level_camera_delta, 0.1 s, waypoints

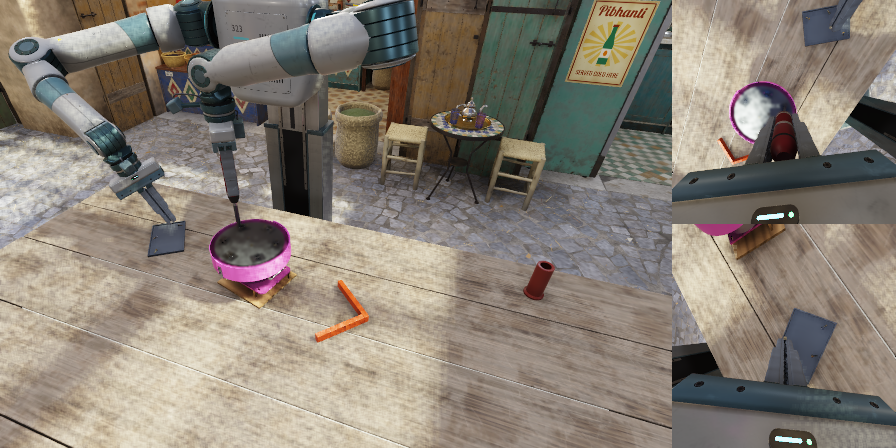R -467 629 876, 38 92 0, -82 34 -47, 3. L -235 451 760, 0 100 1, -27 -1 96, 30. Base. Camera 698, 1 59 81, 100 -2 0

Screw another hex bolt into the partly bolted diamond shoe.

R526478462465479462503 L500503500500500500490 B500500500
